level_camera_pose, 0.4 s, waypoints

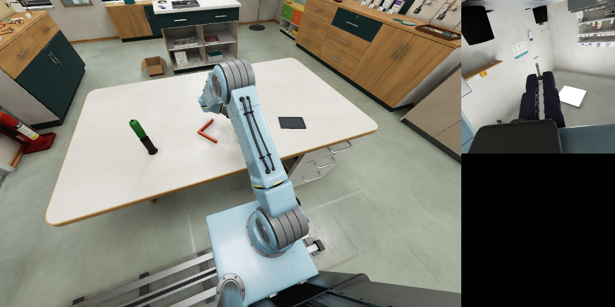R 78 481 559, 94 18 -28, 28 1 96, 6. Base. Camera 1408, 0 81 58, 100 0 0
R519620390594518472528501596006 B500500500

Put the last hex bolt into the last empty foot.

R511625385599509489511502599000
